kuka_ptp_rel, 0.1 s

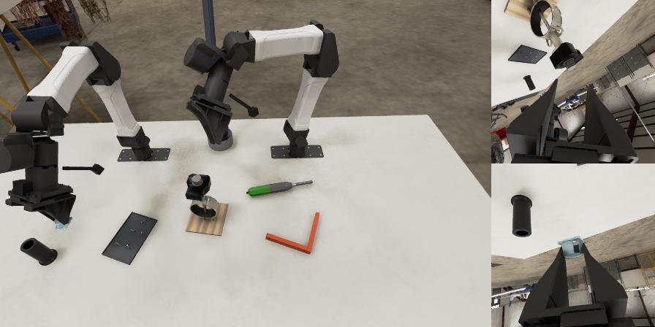R joints -5 -2 100 43 96 11, 440 -344 175, 61 -16 -78, 30 95 4, 26. L joints 73 -11 98 52 128 -13, 259 34 257, 74 -31 -59, 67 44 60, 42. Camera 752 130 717, -66 -3 -75, -1 100 -3

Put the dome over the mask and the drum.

R: PTP_REL {A1 2.01, A2 0.24, A3 -1.18, A4 0.59, A5 -0.97, A6 -1.27}
R: GRIP(21.8)
